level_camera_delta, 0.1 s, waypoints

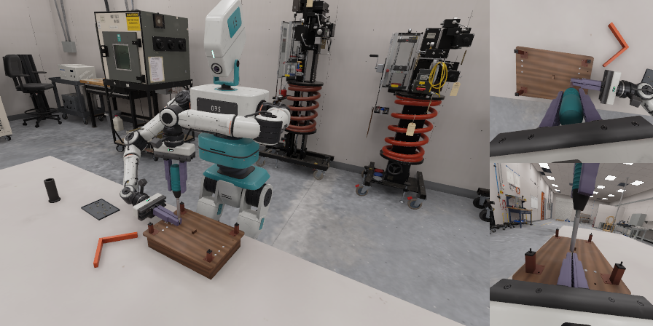R -231 609 825, 86 12 -49, -49 0 -87, 2. L -222 465 823, 0 100 0, -97 0 24, 37. Base. Camera 687, 1 40 92, 100 -4 0

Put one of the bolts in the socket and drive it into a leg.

R500510500502500502501 L500507498500501500463 B500500500
